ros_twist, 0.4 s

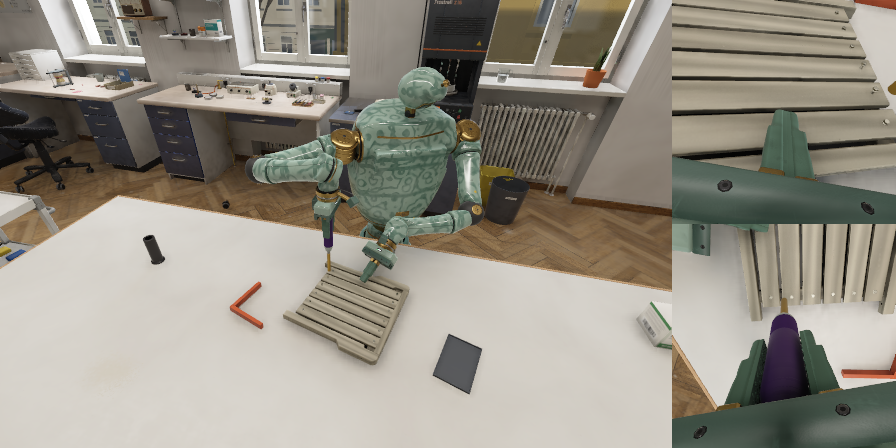R 382 -357 222, 0 1 -100, 86 -52 0, 30. L 436 -248 42, 46 -69 -56, -83 -56 0, 0. Base. Camera 1166 -516 823, -79 18 -58, 22 97 0

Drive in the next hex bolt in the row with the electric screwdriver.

right_twist: {linear: {x: 0.020, y: -0.014, z: -0.017}, angular: {x: 0.00, y: 0.00, z: 0.00}}
right_gripper: {position: 0.020}
left_twist: {linear: {x: 0.000, y: 0.000, z: 0.000}, angular: {x: 0.00, y: 0.00, z: 0.00}}
left_gripper: {position: 0.000}
cmd_vel: {linear: {x: 0.000, y: 0.000}, angular: {z: 0.000}}
